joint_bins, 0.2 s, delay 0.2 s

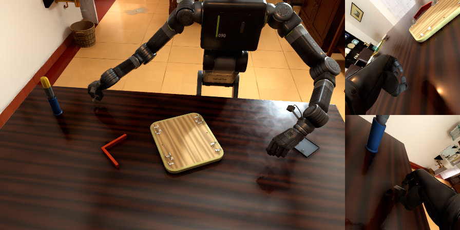R joints -5 41 25 87 -4 -99 90, 241 -688 29, -5 -12 -99, -46 -88 13, 0, tips 19 39 106, 20 51 108, 7 45 63, -10 43 56, -22 42 51. L joints 51 41 -55 74 94 -46 -54, 575 190 70, 19 -15 -97, -46 86 -23, 4, tips 18 -33 106, 19 -61 108, 6 -44 74, -10 -40 66, -22 -40 59. Torso joints 308. Base. Camera 1300 -152 943, -73 -8 -68, -10 99 -1

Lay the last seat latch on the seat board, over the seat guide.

118 122 133 154 145 125 119 0 128 128 128 128 128 128 128 128 128 128 128 128 128 128 128 128 125 131 131 141 111 105 11 128 128 128 128 128 128 128 128 128 128 128 128 128 128 128 128 128 128 128
